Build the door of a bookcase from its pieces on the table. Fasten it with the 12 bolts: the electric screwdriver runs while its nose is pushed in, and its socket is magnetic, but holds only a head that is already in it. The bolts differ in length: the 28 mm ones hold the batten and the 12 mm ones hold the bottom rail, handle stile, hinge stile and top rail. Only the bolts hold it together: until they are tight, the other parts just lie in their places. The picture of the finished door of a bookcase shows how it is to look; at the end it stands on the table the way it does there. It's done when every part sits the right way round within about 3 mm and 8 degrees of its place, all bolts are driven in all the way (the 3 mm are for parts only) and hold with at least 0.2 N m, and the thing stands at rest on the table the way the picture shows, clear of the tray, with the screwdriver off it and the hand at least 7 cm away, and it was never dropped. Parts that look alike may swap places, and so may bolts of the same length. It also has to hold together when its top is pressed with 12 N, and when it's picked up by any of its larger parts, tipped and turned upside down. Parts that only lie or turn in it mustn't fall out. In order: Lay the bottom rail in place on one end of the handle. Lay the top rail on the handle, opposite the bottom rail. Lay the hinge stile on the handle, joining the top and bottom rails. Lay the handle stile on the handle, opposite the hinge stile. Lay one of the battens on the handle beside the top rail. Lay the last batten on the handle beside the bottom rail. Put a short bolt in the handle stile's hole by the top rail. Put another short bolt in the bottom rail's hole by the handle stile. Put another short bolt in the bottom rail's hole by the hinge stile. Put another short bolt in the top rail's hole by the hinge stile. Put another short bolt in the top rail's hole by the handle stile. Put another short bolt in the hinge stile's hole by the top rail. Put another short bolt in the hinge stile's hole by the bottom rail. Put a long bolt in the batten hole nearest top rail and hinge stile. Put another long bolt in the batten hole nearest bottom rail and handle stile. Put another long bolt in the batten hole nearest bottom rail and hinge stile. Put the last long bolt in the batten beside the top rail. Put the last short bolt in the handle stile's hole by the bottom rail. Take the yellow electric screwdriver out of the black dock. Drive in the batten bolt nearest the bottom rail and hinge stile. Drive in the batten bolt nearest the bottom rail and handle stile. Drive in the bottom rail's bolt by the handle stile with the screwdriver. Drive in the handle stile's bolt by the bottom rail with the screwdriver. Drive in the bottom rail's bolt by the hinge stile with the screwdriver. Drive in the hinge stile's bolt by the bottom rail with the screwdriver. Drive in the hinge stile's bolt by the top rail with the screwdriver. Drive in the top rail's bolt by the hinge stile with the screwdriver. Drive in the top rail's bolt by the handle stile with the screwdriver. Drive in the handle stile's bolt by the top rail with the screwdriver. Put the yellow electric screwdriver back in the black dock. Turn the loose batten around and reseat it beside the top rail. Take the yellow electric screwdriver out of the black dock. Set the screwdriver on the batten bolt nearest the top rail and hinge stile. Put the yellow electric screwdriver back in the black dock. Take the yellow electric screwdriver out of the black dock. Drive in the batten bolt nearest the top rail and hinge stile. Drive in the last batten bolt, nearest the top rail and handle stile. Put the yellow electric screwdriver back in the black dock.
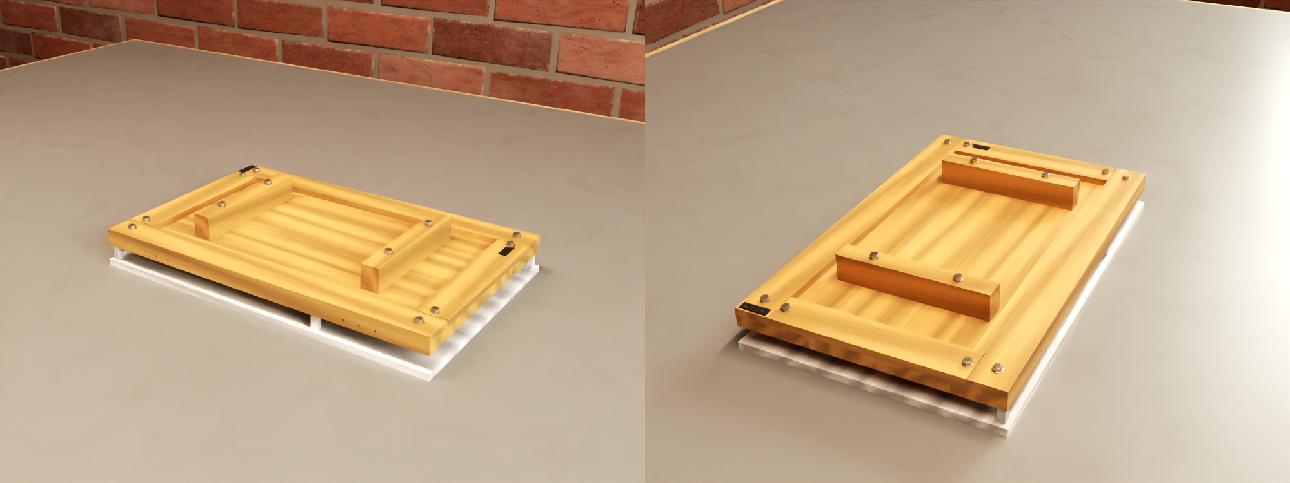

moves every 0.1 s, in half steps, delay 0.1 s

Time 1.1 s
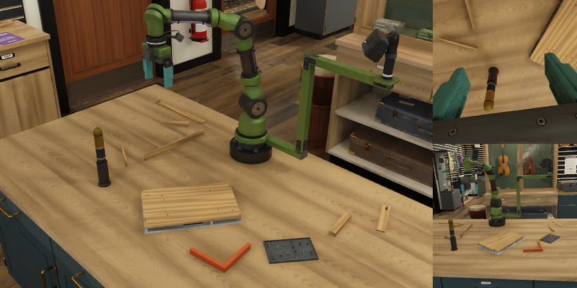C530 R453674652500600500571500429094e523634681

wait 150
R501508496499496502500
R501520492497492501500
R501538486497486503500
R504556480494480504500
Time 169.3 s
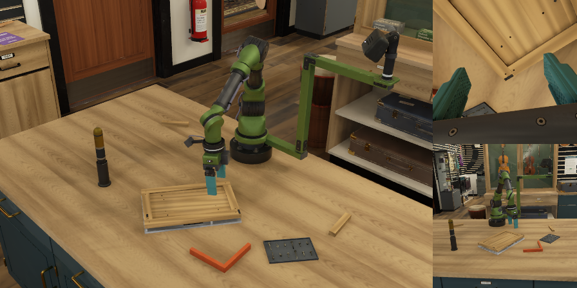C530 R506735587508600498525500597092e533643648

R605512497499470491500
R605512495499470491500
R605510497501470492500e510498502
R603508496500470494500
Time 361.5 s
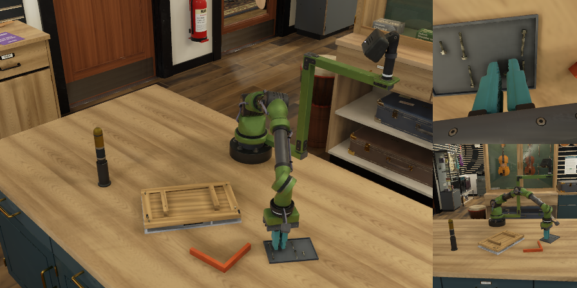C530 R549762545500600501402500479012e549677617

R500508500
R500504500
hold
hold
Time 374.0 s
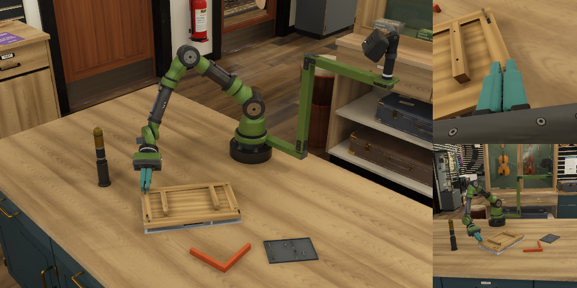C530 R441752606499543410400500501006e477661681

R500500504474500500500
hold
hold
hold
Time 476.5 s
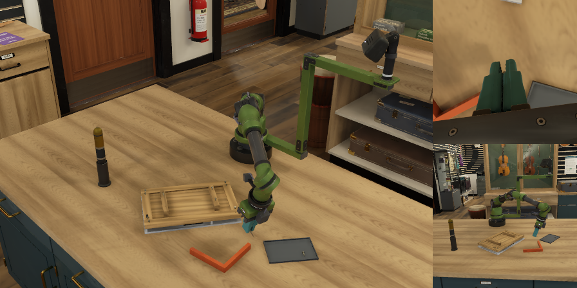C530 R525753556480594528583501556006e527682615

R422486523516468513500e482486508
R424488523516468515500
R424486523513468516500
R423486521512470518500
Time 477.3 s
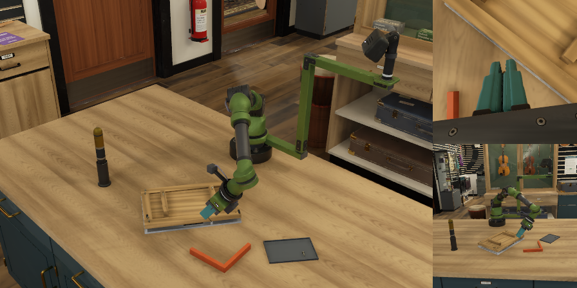C530 R491747565446579529548501588006e520672621

R423486519507470520500e479472526
R424486517505468519500
R425486515505468519500
R429484517503470519500
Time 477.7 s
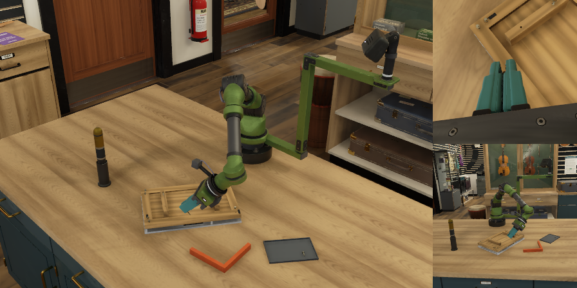C530 R475744569430569518526501597006e516666626

R435486517503472519500
R445488513502476516500
R458492509502482512500
R477494504
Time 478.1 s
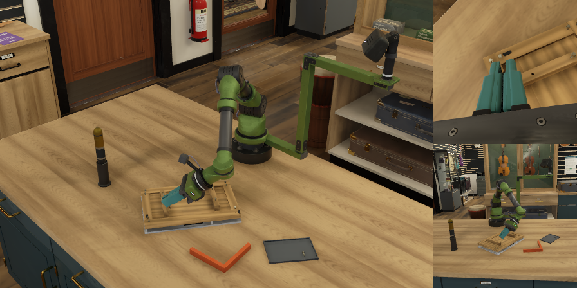C530 R460741573419559504505500600006e513660632

R492498503499498502500
R500500500
hold
hold
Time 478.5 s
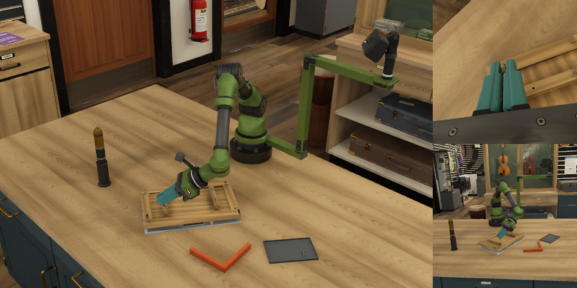C530 R457740573418557501501501600006e513659633

hold
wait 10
R500500504
R498502510
R496504520
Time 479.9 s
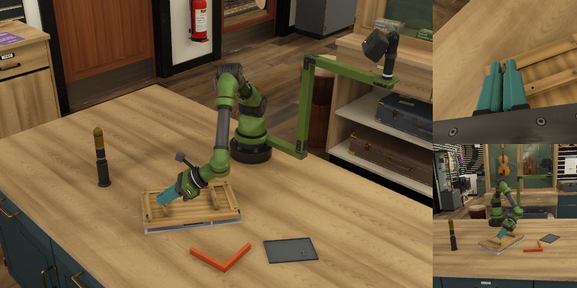C530 R458740574418557501501501600006e513659633

R497506529
R498510532
R497514529
R498516521
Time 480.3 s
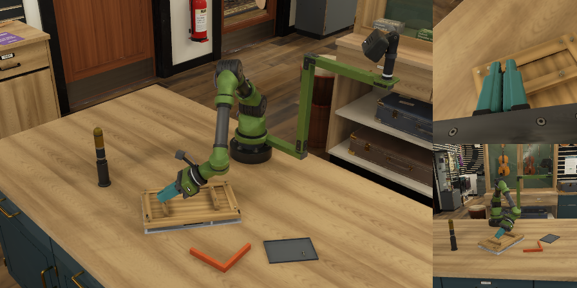C530 R457742580418557500501501600006e512657636

R500516511
R499512504
hold
R500502500
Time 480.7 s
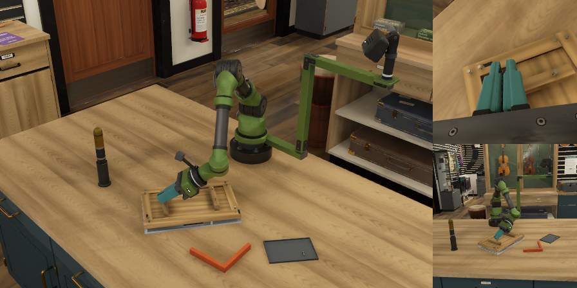C530 R457745582418557501501501600006e512657636

R500502500
hold
R498502499
hold
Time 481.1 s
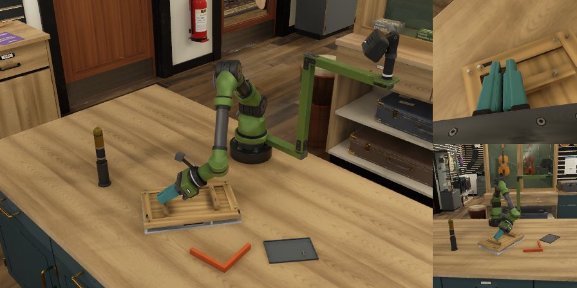C530 R456745582418557501501501600006e512657635

R498502499
R500502500500500504500
R502502501499500508500
R504500501500500515500
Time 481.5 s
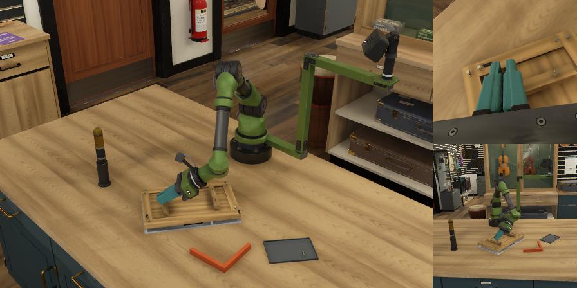C530 R456746582417555501501501600006e512658635

R504500501501500524500e513518477
R507500499500500528500
R507498499500500528500
R506498500500500528500
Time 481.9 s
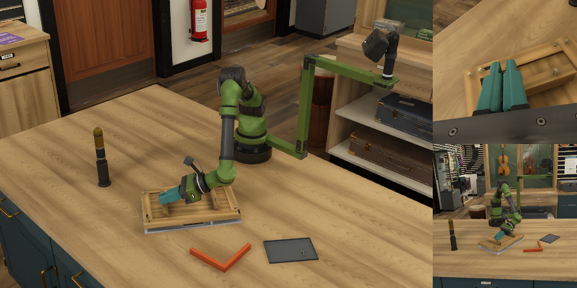C530 R457746582408540501501501600006e515661630

R506500500500500526500
R506500500499500523500
R504500500501500520500
R504502500501500513500
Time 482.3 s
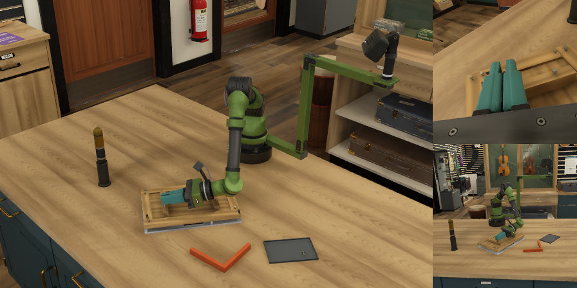C530 R459746582403523500501501600006e521667624

hold
hold
hold
hold
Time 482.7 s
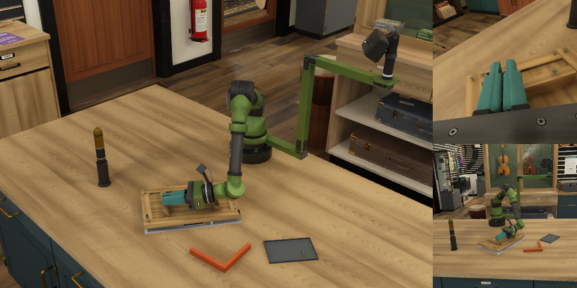C530 R459746582402518500501501600006e523669622

hold
hold
hold
hold
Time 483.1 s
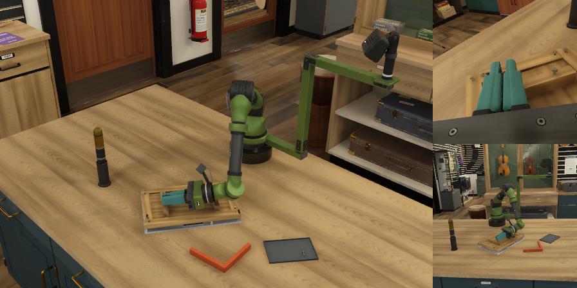C530 R459746582402519501501501600006e522669622

hold
hold
hold
hold
